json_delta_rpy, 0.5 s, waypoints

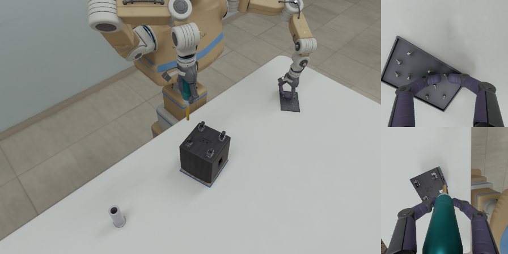R 332 -260 371, 0 0 -100, -99 17 0, 26, tips 0 -22 146, 0 20 146. L 387 377 2, -4 -12 -99, -95 30 0, 11, tips 0 14 130, 0 -14 131. Base. Camera 875 -719 1038, -49 43 -76, 67 74 -2

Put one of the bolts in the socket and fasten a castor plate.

{"right": {"position": {"x": -0.3, "y": 0.0, "z": 1.1}, "grip": 0.09, "thumb": {"thumb_x": 0.0, "thumb_y": 27.6, "thumb_z": -12.8}, "index": {"index_x": 0.0, "index_y": -36.9, "index_z": -20.9}}, "left": {"position": {"x": -1.1, "y": -0.1, "z": -0.5}, "grip": 0.00, "thumb": {"thumb_x": 0.0, "thumb_y": -6.2, "thumb_z": 0.1}, "index": {"index_x": 0.0, "index_y": 6.6, "index_z": 0.0}}}
